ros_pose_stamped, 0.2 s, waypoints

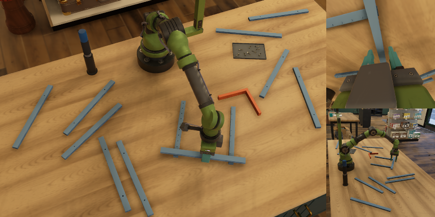R 533 -19 43, 0 0 -100, 85 -52 0, 44. Camera 1026 -385 1171, -53 22 -82, 38 92 -1
pose: {position: {x: 0.5331, y: -0.0191, z: 0.0432}, orientation: {x: -0.872, y: -0.489, z: -0.001, w: 0.001}}
gripper: {position: 0.0442}

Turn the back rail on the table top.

pose: {position: {x: 0.5323, y: -0.0188, z: 0.0302}, orientation: {x: -0.872, y: -0.489, z: 0.000, w: 0.002}}
